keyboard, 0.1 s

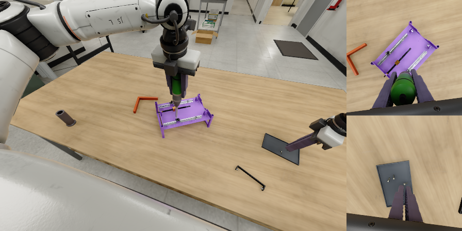R 507 483 231, -13 99 8, -79 -5 -61, 5. L 18 296 368, 8 98 19, 92 0 -40, 36. Base. Head 18 50. Camera 542, 0 76 65, 100 0 0

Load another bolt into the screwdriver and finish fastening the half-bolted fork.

R> d11 f4 s1 k1 l2 z2 L> x36
